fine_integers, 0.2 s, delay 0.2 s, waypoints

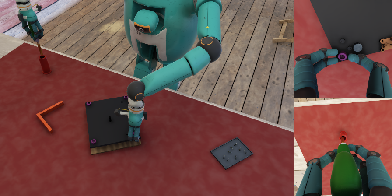R 383 -496 226, 0 0 -100, 1 100 0, 12, tips 0 -17 144, 12 19 146, -12 7 146. L 576 165 53, 7 -1 -100, -95 -31 -6, 22, tips 0 20 130, 12 -19 130, -12 -19 131. Base. Camera 1147 494 918, -64 -31 -70, -44 90 1
38304,-49625,22615,139,31379,-21,1213,0,-1652,14447,1151,1890,14578,-1152,653,14591,57581,16493,5279,-25188,18286,-976,2176,0,2009,12953,1151,-1886,13046,-1152,-1868,13087,0,0,0

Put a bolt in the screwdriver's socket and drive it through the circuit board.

38487,-49734,22050,140,31382,-17,0,0,372,13532,1151,-601,13377,-1152,-25,14254,57517,16627,6262,-25190,18286,-984,1968,0,1754,12954,1152,-1640,13042,-1152,-1624,13083,1,7,0
